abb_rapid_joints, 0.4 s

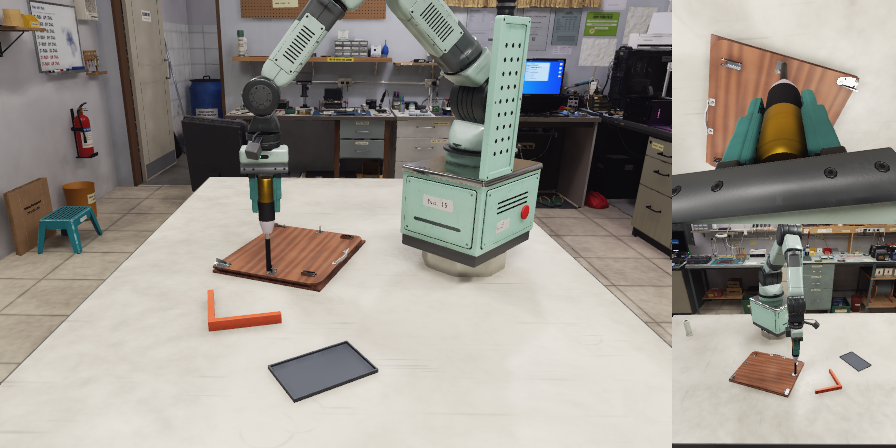R joints -72 41 -14 103 15 37 89, 232 402 172, 0 0 -100, 63 78 0, 34. Camera -596 1012 487, 67 -66 -33, -70 -72 1
MoveAbsJ [-71.6,41.5,-13.5,102.6,14.9,37.5,88.6], vmax, fine, tool0;
g_MoveTo 34.4;

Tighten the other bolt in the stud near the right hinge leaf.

MoveAbsJ [-69.4,39.8,-12.9,101.5,15.1,41.5,86.8], vmax, fine, tool0;
g_MoveTo 0.5;
